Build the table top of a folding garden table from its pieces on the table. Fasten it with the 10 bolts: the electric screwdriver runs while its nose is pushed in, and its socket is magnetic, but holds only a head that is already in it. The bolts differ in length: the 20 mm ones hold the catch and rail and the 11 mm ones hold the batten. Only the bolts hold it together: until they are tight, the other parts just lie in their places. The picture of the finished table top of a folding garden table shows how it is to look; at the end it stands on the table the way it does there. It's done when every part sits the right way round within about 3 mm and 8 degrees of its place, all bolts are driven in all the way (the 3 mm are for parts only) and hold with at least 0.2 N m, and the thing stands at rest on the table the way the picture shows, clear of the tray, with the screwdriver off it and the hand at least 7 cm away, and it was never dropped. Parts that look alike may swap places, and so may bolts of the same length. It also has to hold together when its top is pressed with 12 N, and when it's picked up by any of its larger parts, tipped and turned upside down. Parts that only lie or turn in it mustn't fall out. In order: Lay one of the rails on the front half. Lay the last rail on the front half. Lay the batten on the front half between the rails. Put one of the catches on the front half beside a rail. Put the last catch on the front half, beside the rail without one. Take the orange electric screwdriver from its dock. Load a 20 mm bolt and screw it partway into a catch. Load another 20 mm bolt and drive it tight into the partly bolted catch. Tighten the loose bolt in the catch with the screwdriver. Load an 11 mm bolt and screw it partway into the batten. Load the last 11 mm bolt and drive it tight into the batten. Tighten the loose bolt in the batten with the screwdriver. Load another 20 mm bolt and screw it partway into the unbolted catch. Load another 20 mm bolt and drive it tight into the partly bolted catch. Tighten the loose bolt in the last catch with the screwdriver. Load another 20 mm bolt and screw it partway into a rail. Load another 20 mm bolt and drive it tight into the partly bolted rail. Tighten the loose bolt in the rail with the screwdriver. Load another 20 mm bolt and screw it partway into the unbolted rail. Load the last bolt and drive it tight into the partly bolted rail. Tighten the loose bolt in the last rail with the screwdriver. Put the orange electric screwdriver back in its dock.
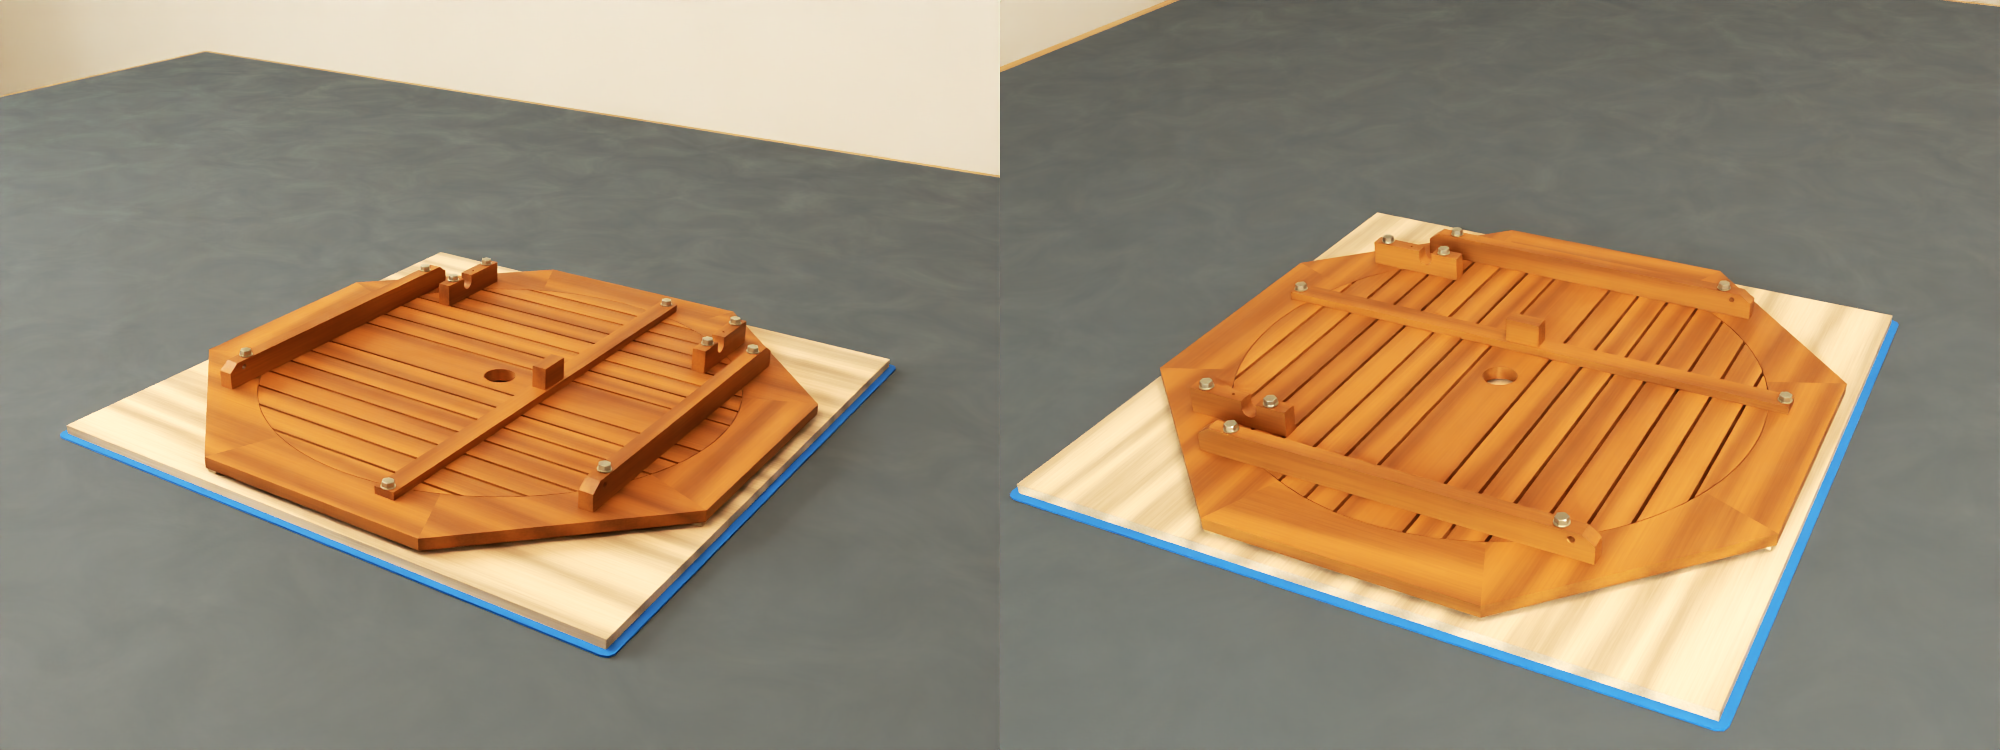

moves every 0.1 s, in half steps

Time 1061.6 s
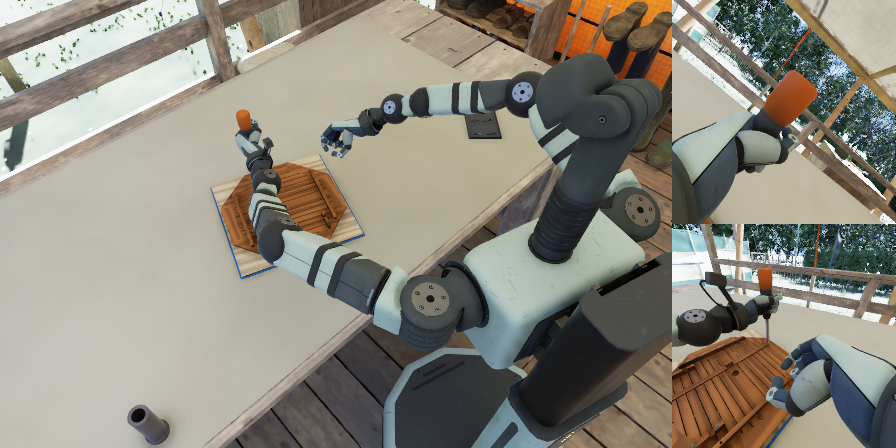C551 R483713477450572451431502572005t514526591i515553592m505536562r492534555e587655454 L437707501531495595595499469000t529447587i517469559m505470558r492472552e464683387

hold
hold
hold
L502496498
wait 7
Lr499490493
hold
hold
hold
Lm500491489
hold
hold
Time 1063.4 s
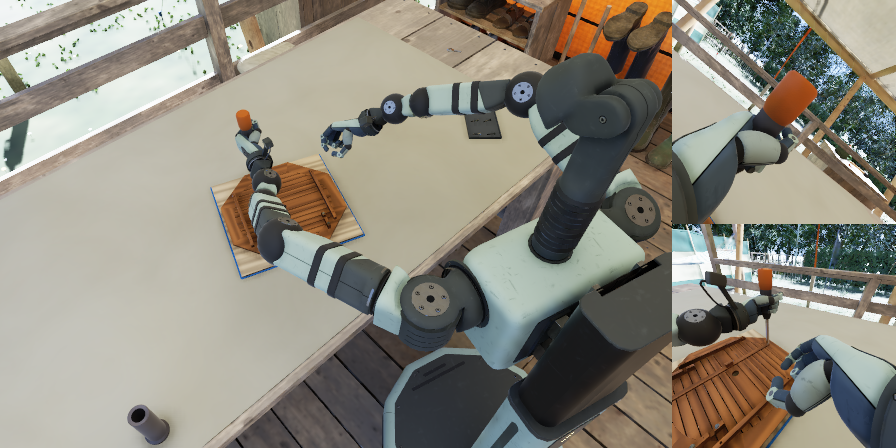C551 R483713477450572451431502572005t514526591i515553592m505536562r492534555e587655454 L437707501531496595595498469000t529447587i517469559m505470558r492472552e464683387

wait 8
Lr499490492
hold
hold
hold
hold
hold
hold
Li502493488
hold
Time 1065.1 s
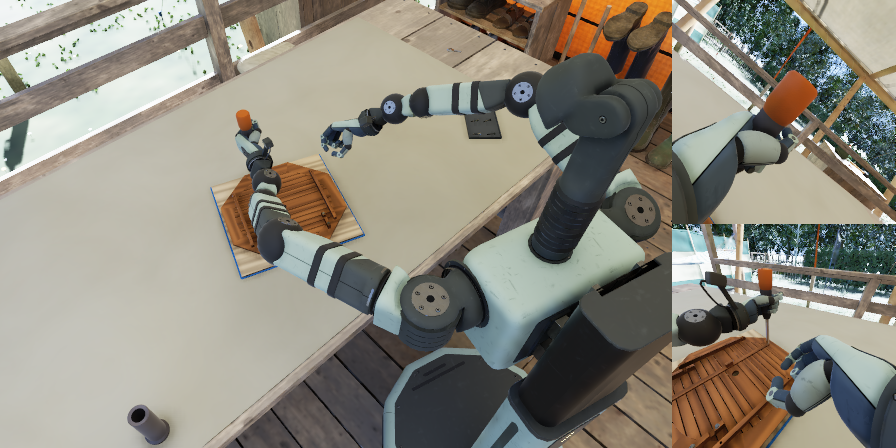C551 R483713477451572451431502572005t514526591i515553592m505536562r492534555e587655454 L437707501531495595595498469000t529447587i517469559m505470558r492472552e464683387

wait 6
L504502499
L504506499502500500500
L502510498
L502512498i501492488
